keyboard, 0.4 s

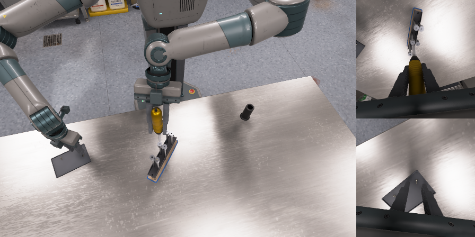R -411 885 348, 1 100 -1, 95 -1 -31, 34. L -48 624 319, -3 91 -41, 100 0 -9, 33. Camera 922, 2 87 50, 100 -3 0

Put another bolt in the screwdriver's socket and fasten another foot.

R> d1 f5 s1 e3 x23 L> x33
